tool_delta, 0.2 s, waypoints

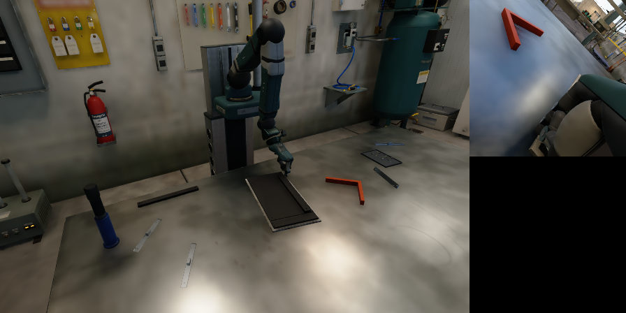R 190 587 930, 5 99 -10, 43 -11 -90, 0, tips 21 44 80, 17 46 124, 6 44 74. Base. Camera 600, -2 47 88, 100 5 0

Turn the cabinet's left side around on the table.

R493498501501499502500t500500500i499502501m500500499 B500500500
